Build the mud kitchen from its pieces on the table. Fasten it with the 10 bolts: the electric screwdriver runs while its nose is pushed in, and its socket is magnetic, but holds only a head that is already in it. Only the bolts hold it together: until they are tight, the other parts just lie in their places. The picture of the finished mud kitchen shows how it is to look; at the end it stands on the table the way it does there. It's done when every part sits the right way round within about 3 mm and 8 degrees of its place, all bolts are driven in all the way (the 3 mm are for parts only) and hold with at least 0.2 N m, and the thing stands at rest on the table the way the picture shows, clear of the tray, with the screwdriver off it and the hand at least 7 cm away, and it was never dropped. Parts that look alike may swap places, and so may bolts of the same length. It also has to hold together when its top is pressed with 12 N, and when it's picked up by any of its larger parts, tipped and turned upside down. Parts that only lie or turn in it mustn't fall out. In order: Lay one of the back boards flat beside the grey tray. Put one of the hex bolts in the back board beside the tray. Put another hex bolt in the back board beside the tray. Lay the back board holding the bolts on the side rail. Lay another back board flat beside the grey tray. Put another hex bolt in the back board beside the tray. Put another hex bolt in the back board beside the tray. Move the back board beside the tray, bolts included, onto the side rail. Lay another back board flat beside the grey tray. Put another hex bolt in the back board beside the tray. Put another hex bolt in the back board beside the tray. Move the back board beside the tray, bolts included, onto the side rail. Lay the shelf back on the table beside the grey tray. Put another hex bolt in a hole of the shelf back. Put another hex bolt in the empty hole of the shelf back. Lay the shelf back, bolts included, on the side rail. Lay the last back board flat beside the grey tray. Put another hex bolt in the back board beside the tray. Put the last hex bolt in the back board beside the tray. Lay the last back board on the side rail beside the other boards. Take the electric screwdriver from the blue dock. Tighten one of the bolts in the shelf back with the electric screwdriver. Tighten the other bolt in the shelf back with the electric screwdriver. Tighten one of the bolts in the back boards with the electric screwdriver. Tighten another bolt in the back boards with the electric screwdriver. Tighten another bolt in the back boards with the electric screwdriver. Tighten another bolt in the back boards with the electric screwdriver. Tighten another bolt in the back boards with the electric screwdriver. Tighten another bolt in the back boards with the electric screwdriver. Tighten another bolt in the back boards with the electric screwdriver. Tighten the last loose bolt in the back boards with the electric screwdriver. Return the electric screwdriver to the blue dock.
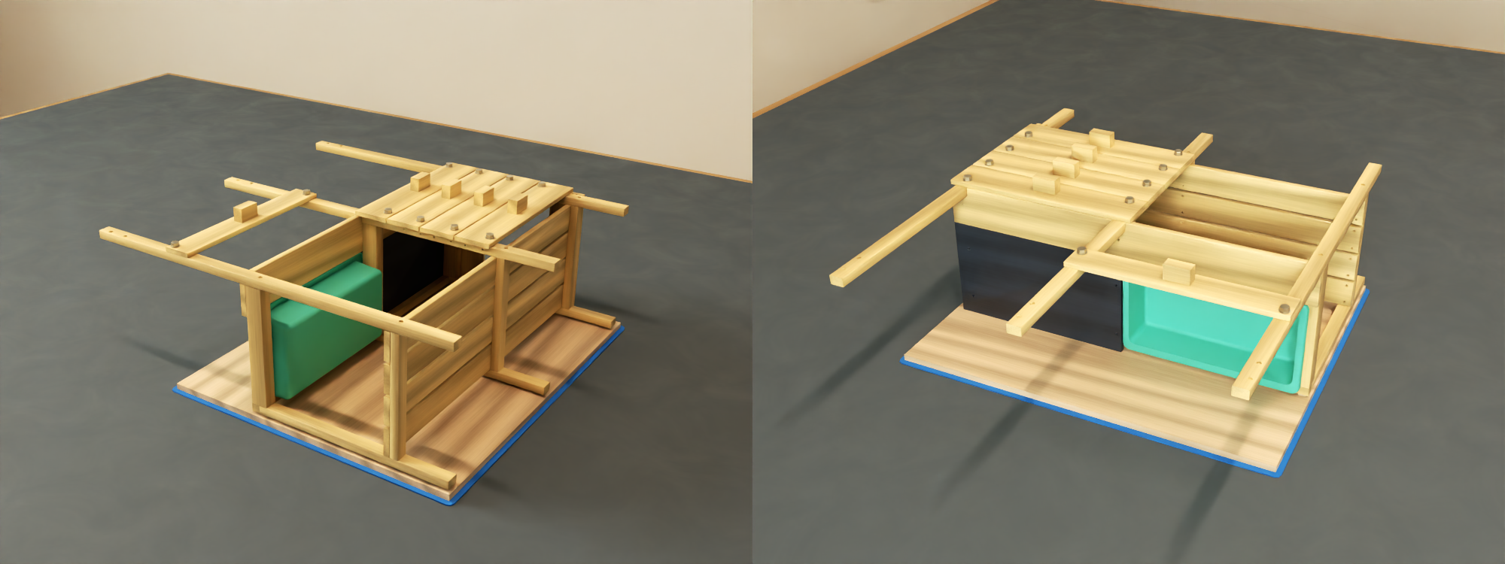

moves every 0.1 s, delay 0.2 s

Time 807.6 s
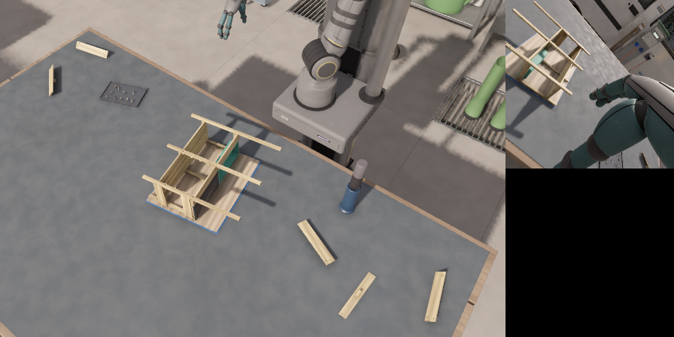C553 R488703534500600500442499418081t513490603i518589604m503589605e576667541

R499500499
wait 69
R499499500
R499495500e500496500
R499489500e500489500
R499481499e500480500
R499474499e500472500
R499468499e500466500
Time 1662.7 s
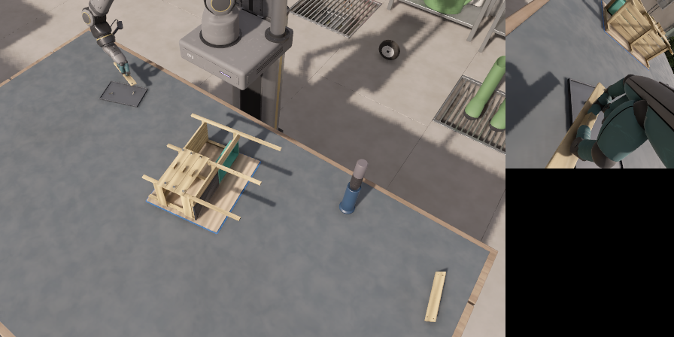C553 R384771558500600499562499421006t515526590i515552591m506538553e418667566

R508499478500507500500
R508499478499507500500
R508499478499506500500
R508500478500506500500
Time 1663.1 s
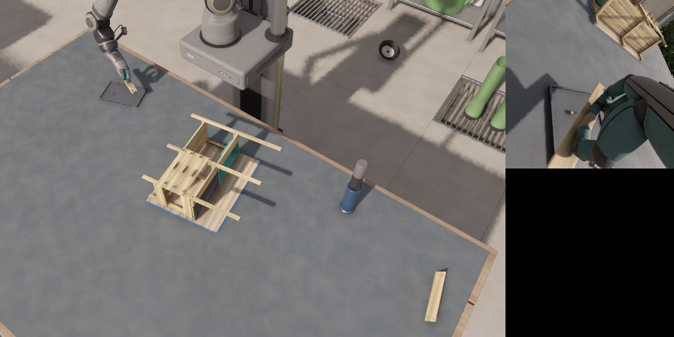C553 R388771548500600499554499416006t515526590i515552591m506538553e420664563

R508500479500506500500
R508499478500507500500
R508498478499507500500
R507498478499506500500
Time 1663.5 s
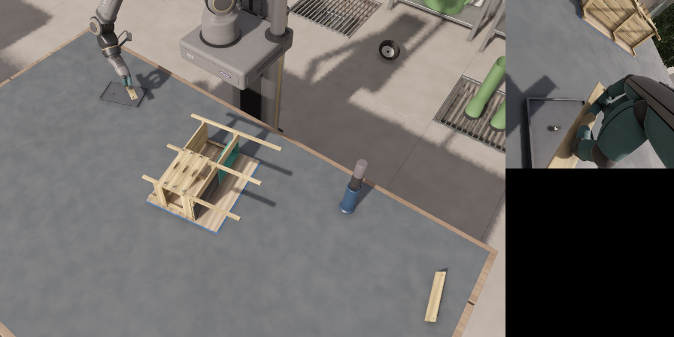C553 R391771541500600499547499412006t515526590i515552591m506538553e423662561

R506499478499506500500
R507501477500506500500
R508501476500507500500
R508500476500507500500
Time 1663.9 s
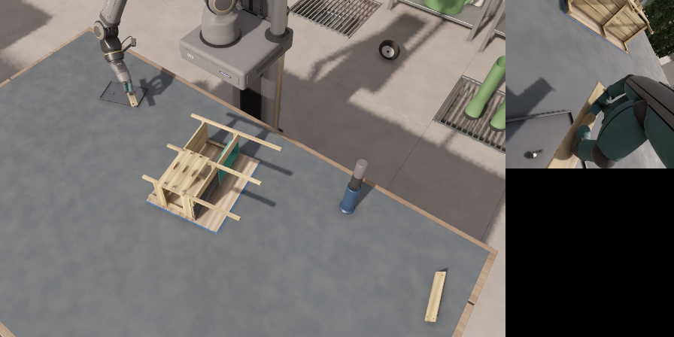C553 R394771533500600498540498408006t515526590i515552591m506538553e425660558

R508499478499506500500
R508499479499506500500
R508499479499506500500
R508499479499507500500e505496499
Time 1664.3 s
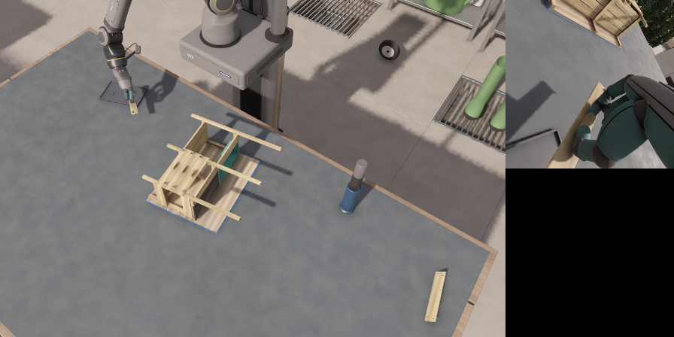C553 R397771524500600498532498405006t515526590i515552591m506538553e427659556

R508500478499507500500
R507499478500507501500
R508499478500506500500
R508498478500506500500
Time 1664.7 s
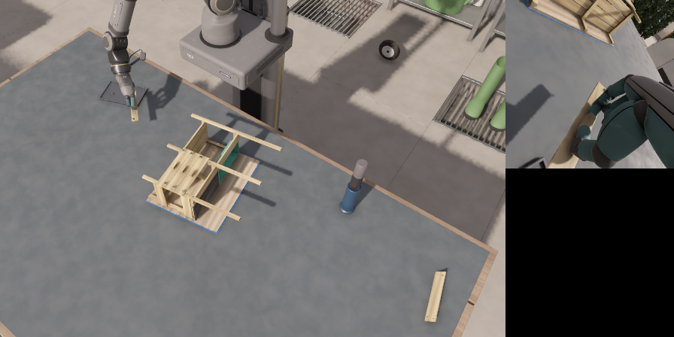C553 R400771517500600497524497403006t515526590i515552591m506538553e429657555

R507498478499506500500
R508497477499506501500
R508497477499506501500
R509496478499506500500
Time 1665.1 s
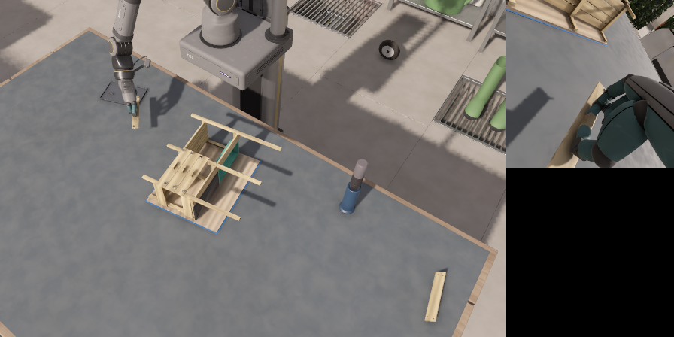C553 R403770508500600497516497401006t515526590i515552591m506538553e431656553

R508496479499506500500
R508495479499506500500
R508495479499506500500
R508495479499506500500
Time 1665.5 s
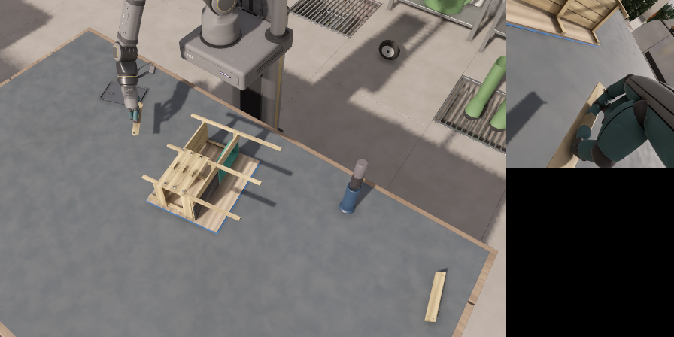C553 R406769501499600496509496401006t515526590i515552591m506538553e433656551

R507495479499506500500
R508494478499506501500
R508494478499506501500
R509494478499506500500
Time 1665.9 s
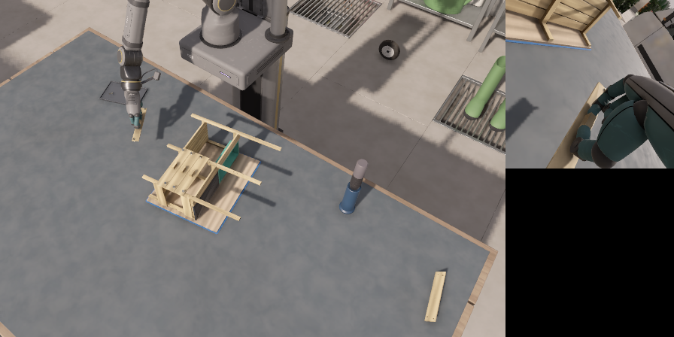C553 R410768493499600495501495400006t515526590i515552591m506538553e435655549

R508494478499506500500
R507492478499506500500
R506491479499506500500
R506490479499506500500
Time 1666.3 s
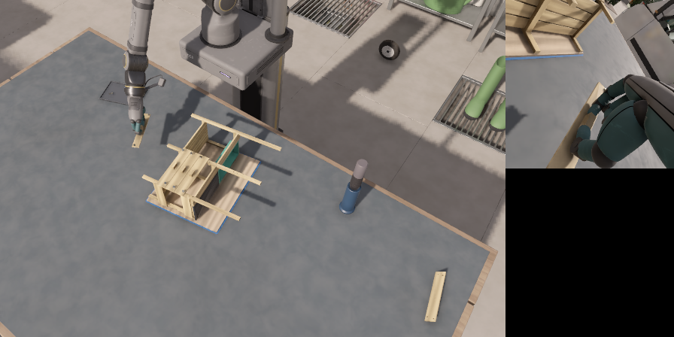C553 R413766486498600494494494400006t515526590i515552591m506538553e438654547

R506490479499505500500
R507490478499505500500
R507489479499505500500
R507487480499505500500
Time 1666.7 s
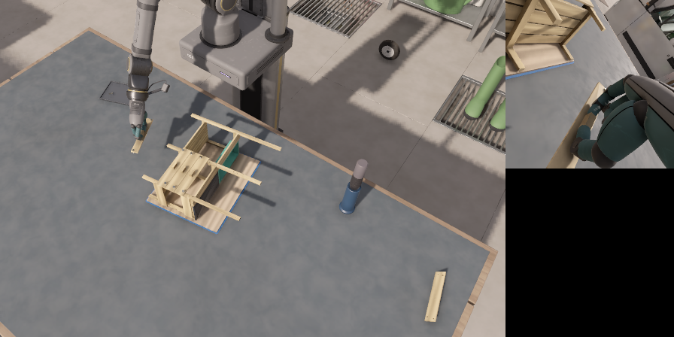C553 R416762477497600493486493401006t515526590i515552591m506538553e441653544

R507486481499505500500t499505498
R506485480500505500500
R506485480500505500500
R505484482500505500500
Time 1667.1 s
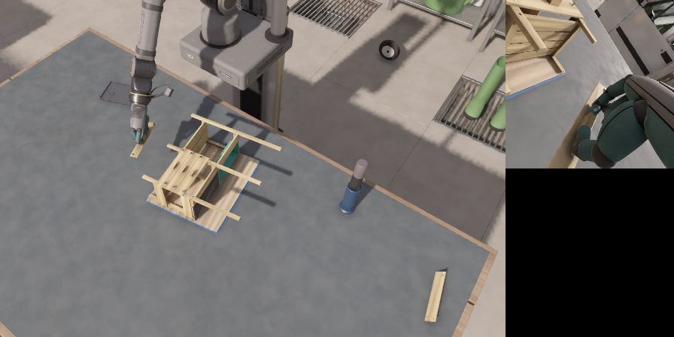C553 R419758469497600493479492402006t515526590i515552591m506538553e445652542

R504483484500504500500
R504482485500503500500t501505498
R505482485500503501500
R506483485500503501500
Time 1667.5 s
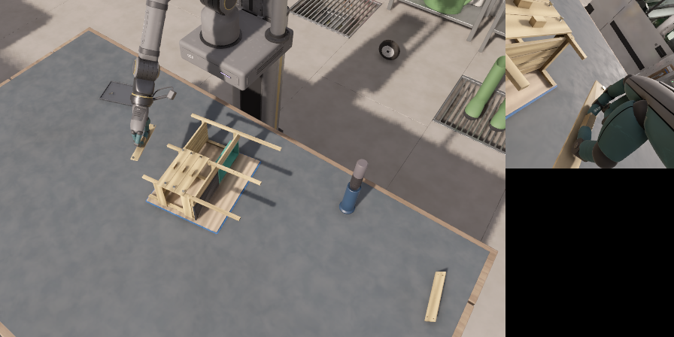C553 R421752463497600493473493404006t514526590i515552591m506538553e448651541

R508484485501503500500
R509485485501503500500
R512487485501502499500
R515490485501502499500
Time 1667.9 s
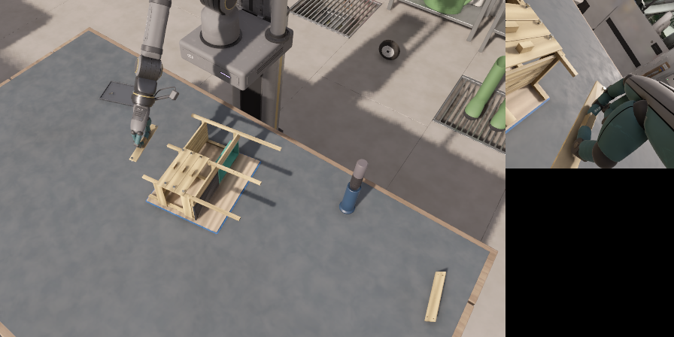C553 R424746457496600494470493405006t514526590i515552591m506538553e450650541

R517494487
R517494487501501499500
R518495487501501499500
R520495487501501499500
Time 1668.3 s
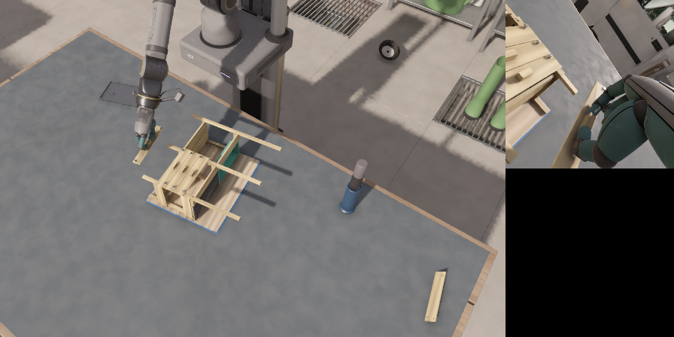C553 R428743452497600495467495406006t514526590i515552591m506538553e453650540

R522497488501501499500
R522497489501502499500
R517498492
R510498495
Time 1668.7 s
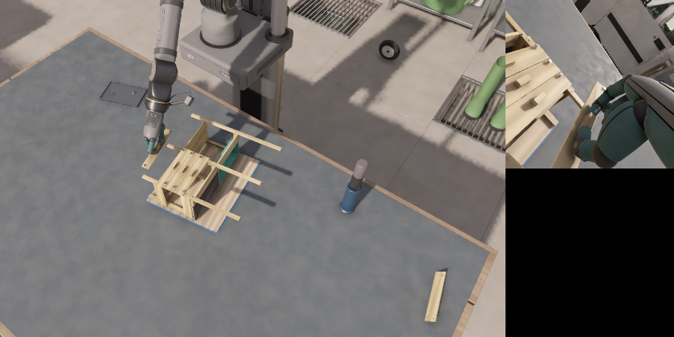C553 R437741447498600497466496406006t514526590i515552591m506538553e456651537

hold
hold
hold
hold
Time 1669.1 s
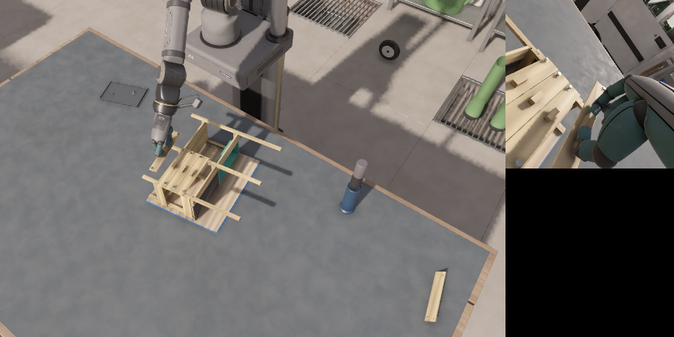C553 R442740445498600498465497407006t514526590i515552591m506538553e459651536

R503500500
R511499496501500499500
R519499494501501499500
R523499493t501505498
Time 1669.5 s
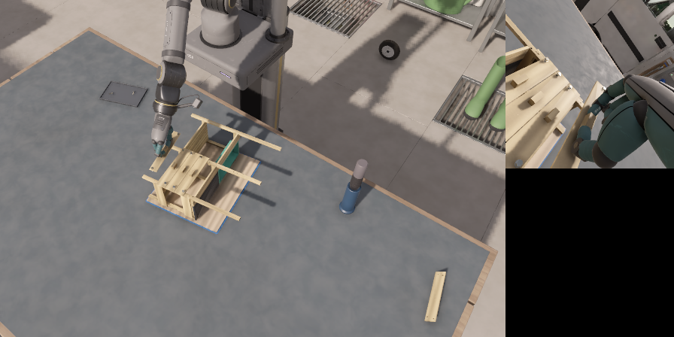C553 R442741445498600498465497407006t514526590i515552591m506538553e459651536

R523499493501501500500
R522500494501501500500
R522500494500502499500
R523500496
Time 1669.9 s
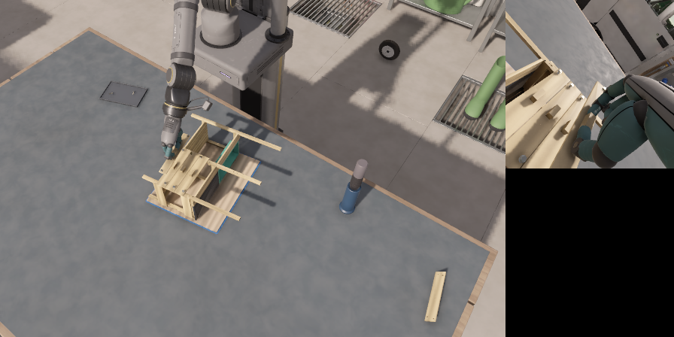C553 R450740443499600499464499407006t514526590i515552591m506538553e462652534

R523499496
R522500497500501500500
R522500498e509502497
R523501499500502500500
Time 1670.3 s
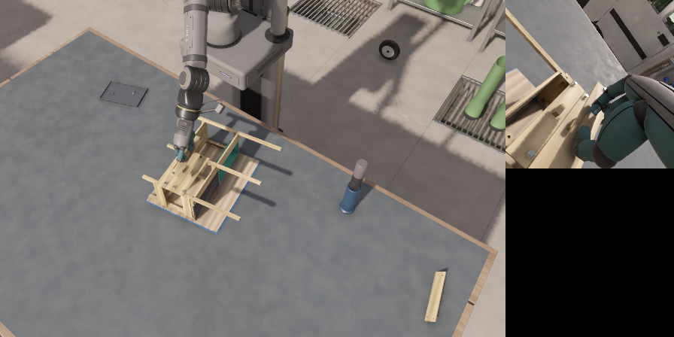C553 R458741441500600499462499408006t514526590i515552591m506538553e467652532

R524501500
R524500501t501506498
R524499502500501500500
R524499503
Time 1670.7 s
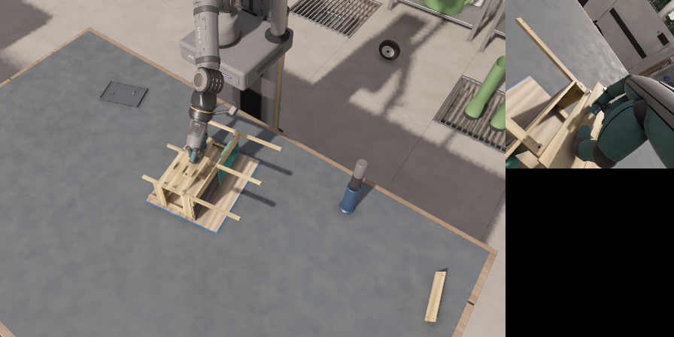C553 R466741441500600499460499408006t515526590i515552591m506538553e471653532

R523499504500501500500
R521499504500501500500
R520499505
R521500507500501500500
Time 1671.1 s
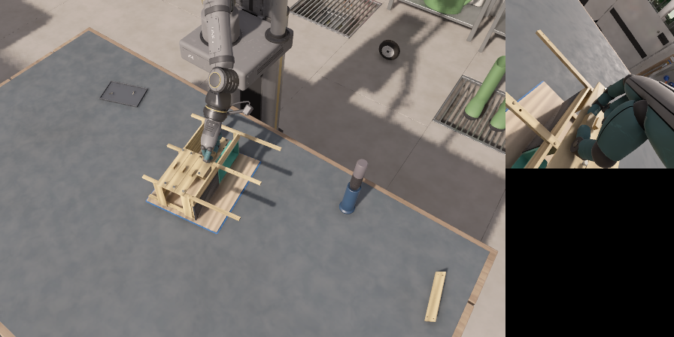C553 R476741442500600499459499409006t515527590i515552591m506538553e476652532

R522500509
R522501512499501500500
R520503513
R519505513
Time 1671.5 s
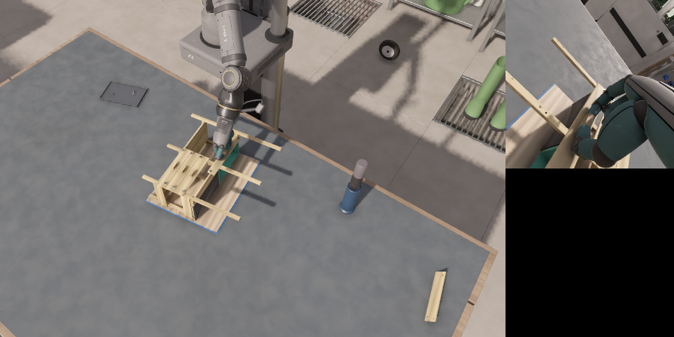C553 R484741444499600499458499409005t515527590i515552591m506538553e480652533

R518507513
R517508515
R515508514
R512509512
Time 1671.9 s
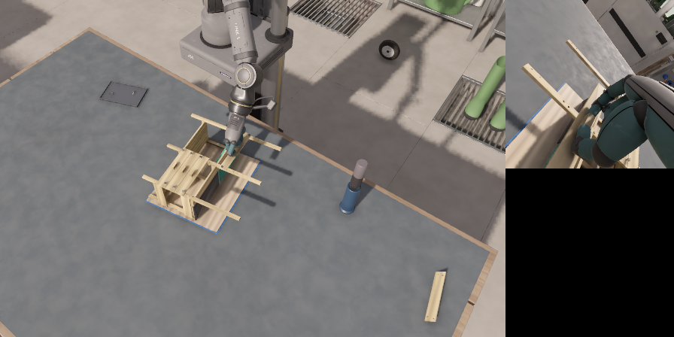C553 R491742448499600498458498409005t515527590i515552591m506538553e484651535

R507509508
R503508504
R500505501
hold
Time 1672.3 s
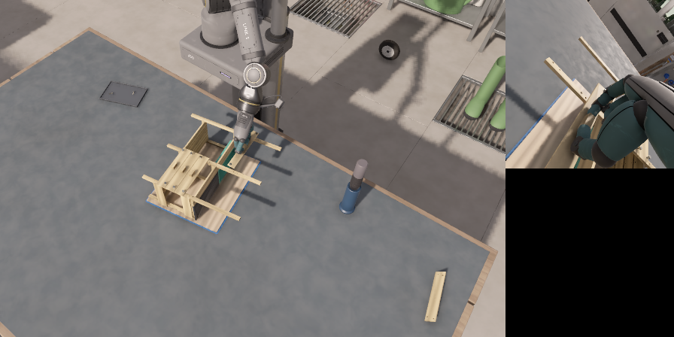C553 R497746454499600499458498409005t515527590i515552591m506538553e487650536

hold
R499500501
hold
hold
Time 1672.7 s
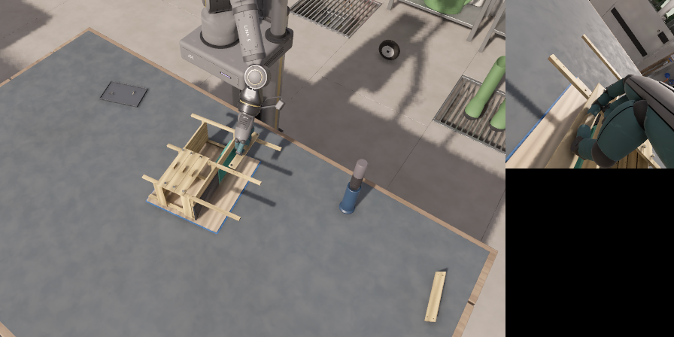C553 R497748454499600499458498409005t515527590i515552591m506538553e487651536

hold
R499499500
hold
hold
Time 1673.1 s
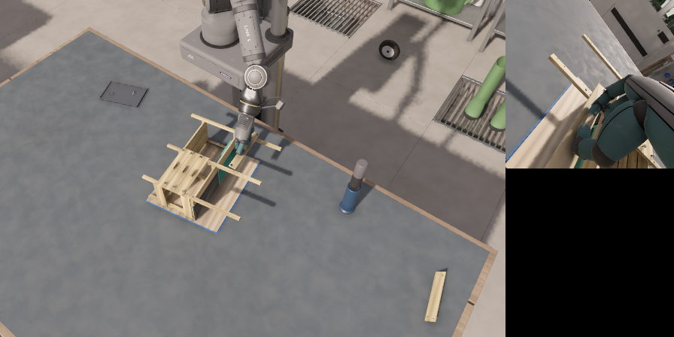C553 R497748454499600499458498409005t515527590i515552591m506538553e487651536

hold
hold
hold
hold
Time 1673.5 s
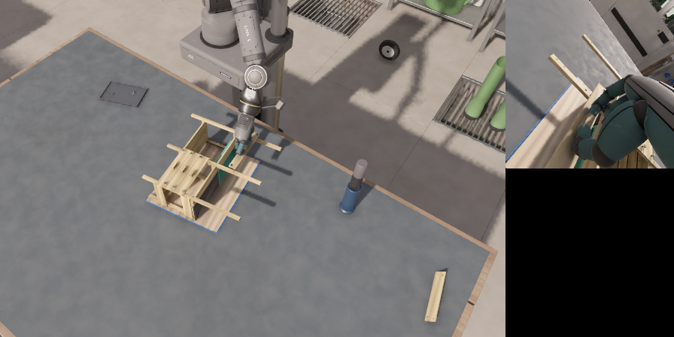C553 R497748454499600499458498409005t515527590i515552591m506538553e487651536

Rt500505497
hold
hold
hold
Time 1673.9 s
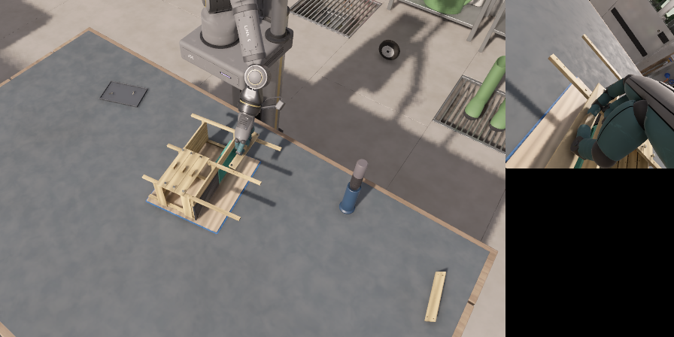C553 R497748454499600499458498409005t515527590i515552591m506538553e487651536

hold
hold
hold
hold
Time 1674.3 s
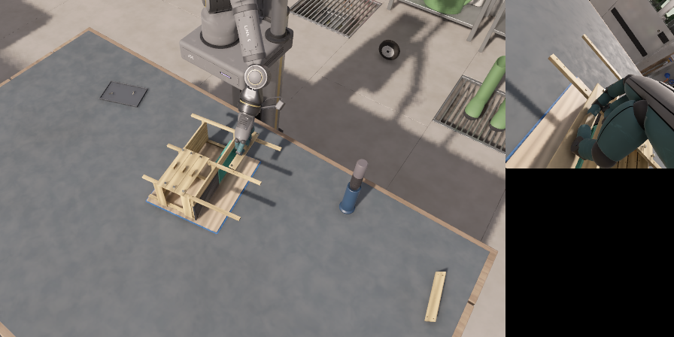C553 R497748454499600499458498409005t515527590i515552591m506538553e487651536

R499500500
R500503499
R501506497500499500500
R501508496500498499500
